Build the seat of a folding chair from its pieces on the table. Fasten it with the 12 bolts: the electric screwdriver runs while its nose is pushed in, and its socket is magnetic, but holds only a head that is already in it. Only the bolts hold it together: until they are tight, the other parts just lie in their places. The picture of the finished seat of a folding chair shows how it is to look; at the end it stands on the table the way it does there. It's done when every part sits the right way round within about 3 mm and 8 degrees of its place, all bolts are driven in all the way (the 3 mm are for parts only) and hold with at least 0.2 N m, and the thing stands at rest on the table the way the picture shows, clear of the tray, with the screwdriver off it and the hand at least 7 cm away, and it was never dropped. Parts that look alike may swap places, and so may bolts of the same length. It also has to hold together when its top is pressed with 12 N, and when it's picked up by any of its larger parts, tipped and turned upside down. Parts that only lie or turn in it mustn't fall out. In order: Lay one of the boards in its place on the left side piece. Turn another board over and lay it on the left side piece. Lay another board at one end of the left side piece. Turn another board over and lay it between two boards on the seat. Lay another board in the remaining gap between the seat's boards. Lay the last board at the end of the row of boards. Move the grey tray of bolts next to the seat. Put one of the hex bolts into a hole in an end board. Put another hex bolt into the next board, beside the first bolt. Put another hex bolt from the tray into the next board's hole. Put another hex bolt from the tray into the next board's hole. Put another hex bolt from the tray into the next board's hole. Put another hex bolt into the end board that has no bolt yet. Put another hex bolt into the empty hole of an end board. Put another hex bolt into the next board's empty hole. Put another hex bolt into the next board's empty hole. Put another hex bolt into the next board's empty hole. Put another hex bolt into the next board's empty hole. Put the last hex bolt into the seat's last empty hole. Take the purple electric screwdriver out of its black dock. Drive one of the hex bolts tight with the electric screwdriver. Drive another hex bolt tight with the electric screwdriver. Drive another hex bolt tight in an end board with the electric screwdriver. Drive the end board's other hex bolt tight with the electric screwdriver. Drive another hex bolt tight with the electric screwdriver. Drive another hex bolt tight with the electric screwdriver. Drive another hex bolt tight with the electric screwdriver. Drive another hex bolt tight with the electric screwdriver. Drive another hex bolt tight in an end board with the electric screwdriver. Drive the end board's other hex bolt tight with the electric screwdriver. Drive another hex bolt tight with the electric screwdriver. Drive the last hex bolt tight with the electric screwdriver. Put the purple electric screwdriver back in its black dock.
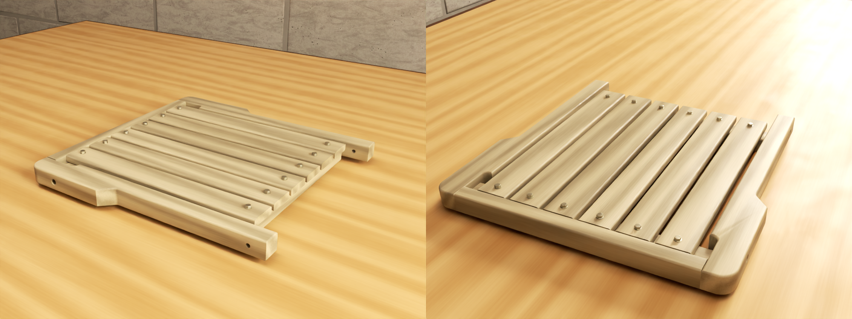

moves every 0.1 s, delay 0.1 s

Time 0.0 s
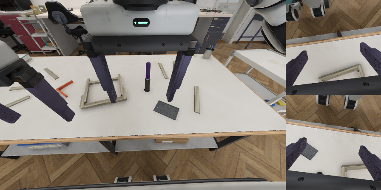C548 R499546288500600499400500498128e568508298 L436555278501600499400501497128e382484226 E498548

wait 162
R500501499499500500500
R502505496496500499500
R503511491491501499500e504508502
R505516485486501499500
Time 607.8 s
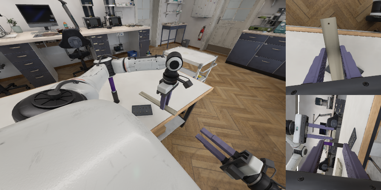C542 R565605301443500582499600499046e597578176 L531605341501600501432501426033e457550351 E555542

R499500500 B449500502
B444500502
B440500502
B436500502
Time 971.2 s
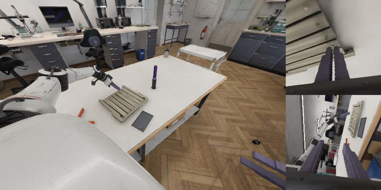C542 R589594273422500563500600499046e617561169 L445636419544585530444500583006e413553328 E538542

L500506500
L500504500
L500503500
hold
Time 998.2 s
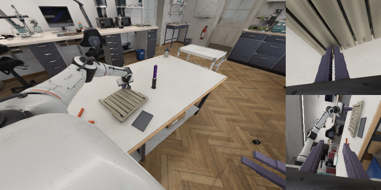C542 R589593273422500563500600499046e617560169 L454638426474585546413501450006e439546338 E538542

L499502500
hold
hold
hold
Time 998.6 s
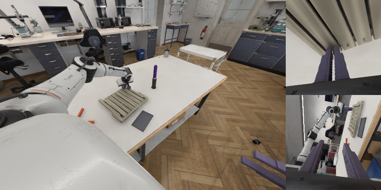C542 R589593273422500563500600499046e617560169 L454638426474585546413501450006e439546337 E538542

hold
hold
hold
hold
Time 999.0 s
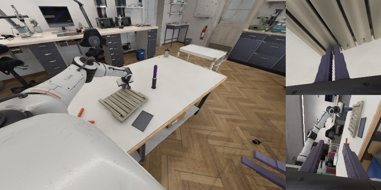C542 R589593273422500563500600499046e617560169 L454638426474585546413501450006e439546337 E538542

hold
hold
hold
hold
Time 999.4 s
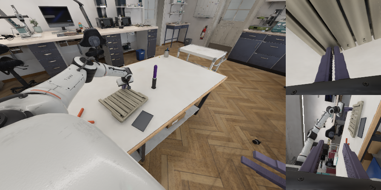C542 R589593273422500563500600499046e617560169 L454638426474585546413501450006e439546337 E538542

hold
hold
hold
hold
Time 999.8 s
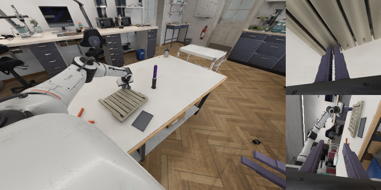C542 R589593273422500563500600499046e617560169 L454638426474585546413501450006e439546337 E538542

L500501500
L500501500500500500515
L500501500500500500507
hold
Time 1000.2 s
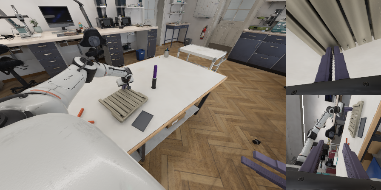C542 R589593273422500563500600499046e617560169 L454639426474585546413501450010e439547337 E538542

L500500500500500500496
hold
hold
hold
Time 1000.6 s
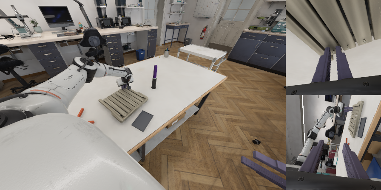C542 R589593273422500563500600499046e617560169 L454639426474585546413501450015e439547337 E538542

L500500500500500500497
hold
hold
hold
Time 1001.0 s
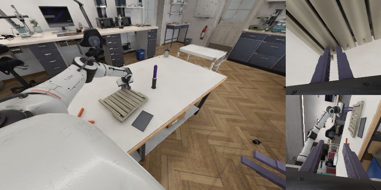C542 R589593273422500563500600499046e617560169 L454639426474585546413501450013e439547337 E538542

hold
hold
hold
hold
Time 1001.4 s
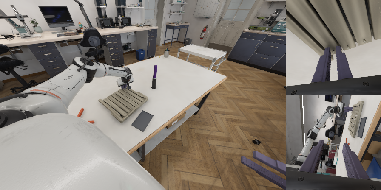C542 R589593273422500563500600499046e617560169 L454639426474585546413501450013e439547337 E538542

hold
hold
hold
hold
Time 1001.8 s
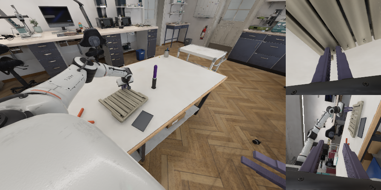C542 R589593273422500563500600499046e617560169 L454639426474585546413501450013e439547337 E538542

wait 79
L500493500
L500481500500500500540e494486500
L498470493499503500540
L495465481496508499540
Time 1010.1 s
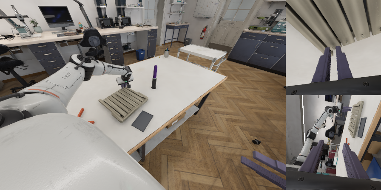C542 R589594273422500563500600499046e617561169 L454634425474585546413501451013e438545337 E538542

L493465472493511498540
L493466466491514498525
L493468463490515498500
L492468462490516497500
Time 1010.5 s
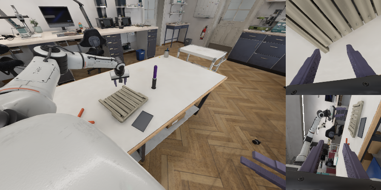C542 R589594273422500562500600499046e617560169 L451618412485590541405499468064e419535332 E538542

L492469462490515497500
L492471463491514498500
L494476469492512499500
L496483478494509499500
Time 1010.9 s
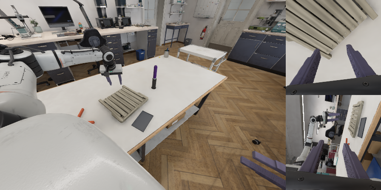C542 R589594273422500562500600499046e617560169 L448605396497595532401500489064e401534322 E538542

L497489486496506499500
L497492491497504499500
L498495494497502500500
L500497496498501500500
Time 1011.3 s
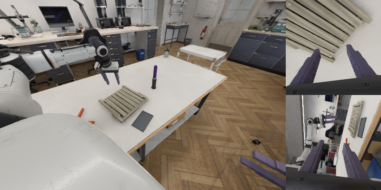C542 R589594273422500563500600499046e617560169 L447600390501596526400501498064e396535317 E538542

L500498498
hold
hold
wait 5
R500500499 L502500501500501500500 B500500495
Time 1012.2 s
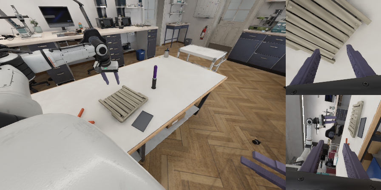C542 R589594273422500563500600499046e617560169 L447600390501597525400501498064e396535317 E538542

R503500495500501500500 L509500502500502500500 B500500482
R508500487500504500500 L523500505500504500500 B500500464
R512501479500506500500 L537499507500506500500 B500500449
R513501477500506500500 L539499506500506501500e525487518 B500500442
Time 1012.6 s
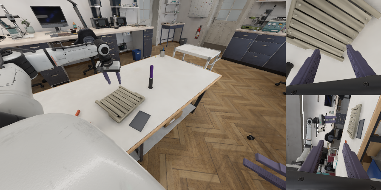C542 R591594270424501564500600499046e617559166 L452600391502597525400502502064e399534319 E538542

R509500483500505500500 L529500504500504500500 B500500442
R503499493 L513500503501502500500 B500500449
R497499503500499500500 L494500499501499500500 B500500462
R493499514500496501500 L476500496500497499500 B500500480
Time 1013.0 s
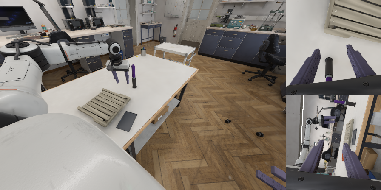C542 R595594263429501570500600499046e615556158 L464599393503597525400501508064e407530326 E538542

R489500521500494500500 L463500495500494499500
R487500522500494500500 L462501494500494500500
R491500516500495500500 L473501494500496500500
R496500508 L487500496500498500500
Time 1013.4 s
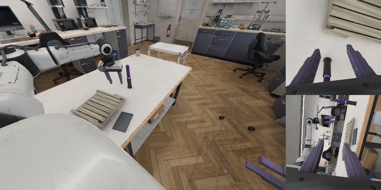C542 R591594271423500564500600499046e616560166 L451599391501597525400501501064e399534319 E538542

L496499499
L499499500
R500500501 L499500500
hold
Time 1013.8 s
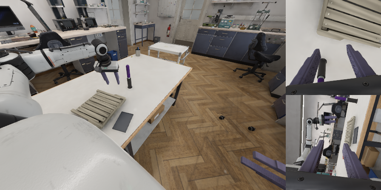C542 R590594273422500563500600499046e617561169 L447599390501597525400501499064e396535317 E538542

R500500500
hold
R500500500
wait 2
B504500500
B516500500
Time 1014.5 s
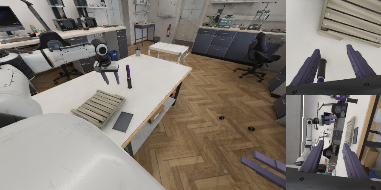C542 R590594273422500563500600499046e617561169 L447599390501597525400501499064e396535317 E538542

B531500499
L503501502 B544500499
R502501501 L503501502 B552500499
B552500499
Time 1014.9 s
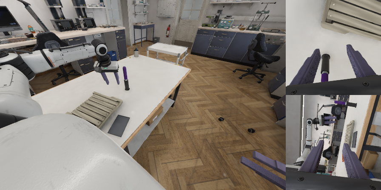C542 R590594273422500563500600499046e617561169 L447599390501597526400501499064e396535317 E538542

B546500499
B535500499
B520500499
hold
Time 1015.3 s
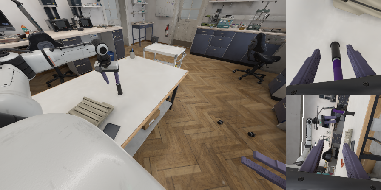C542 R590594273422500563500600499046e616561168 L447599390501597525400501499064e396535317 E538542

R498499499 L497499498
hold
hold
L501500501
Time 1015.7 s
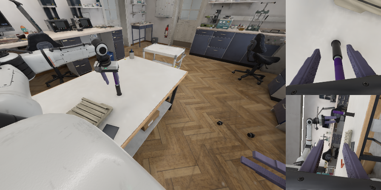C542 R590594273422500563500600499046e617561169 L447599390501597525400501499064e397535317 E538542

hold
hold
hold
hold
hold
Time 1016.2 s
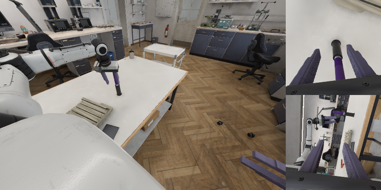C542 R589594273422500563500600499046e617561169 L447599390501597525400501499064e396535317 E538542

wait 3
R500503500 L500503500
R500510500e500510500 L500510500e500510500
R500518500e500519499 L500518500e500520500
R500522500e500524499 L500523500e500525500
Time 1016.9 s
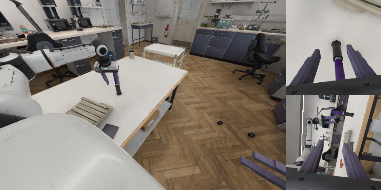C542 R589594273422501563500600499046e617560169 L447600390501597525400501499064e396534317 E538542

R500521500e500523500 L500522500e500523500
R500519500e500519500 L500518500e500519500
R500511500 L500511500
hold
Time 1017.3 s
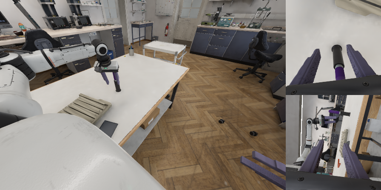C542 R590594273422500563500600499046e617560169 L447600390501597525400501499064e396535317 E538542

hold
hold
hold
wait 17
L499500503500500500492
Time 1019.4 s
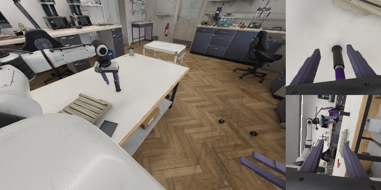C542 R590594273422500563500600499046e617561169 L447600390501597525400501499064e396535317 E538542

L498500513
L498500524
L498500532
L497500536
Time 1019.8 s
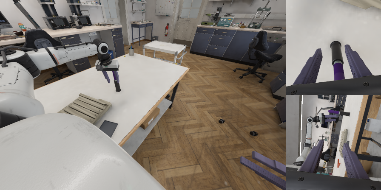C542 R590594273422500563500600499046e617561169 L446600397501597525400501499056e399534320 E538542

L497500535
L497499532
L498499526
L499500518
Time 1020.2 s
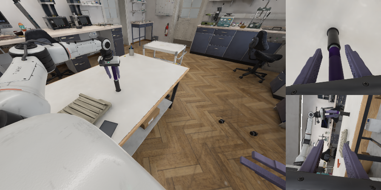C542 R590594273422501563500600499046e617561169 L445600412501597525400501499056e410532327 E538542

L500500512
L500499509
L500499506
L499500503
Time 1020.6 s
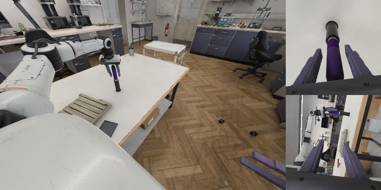C542 R590594273422500563500600499046e617561169 L445600417501597525400501499056e416531330 E538542

hold
hold
L500500500500500500460
L500500500500500500460
L500500500500500500460
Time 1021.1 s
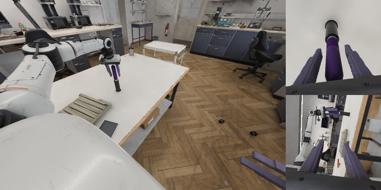C542 R590594273422500563500600499046e617561169 L444600418501597525400501499056e416531331 E538542

hold
L500500500500500500460
L500500500500500500490
L500500500500500500490
L500500500500500500490
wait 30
L500493500
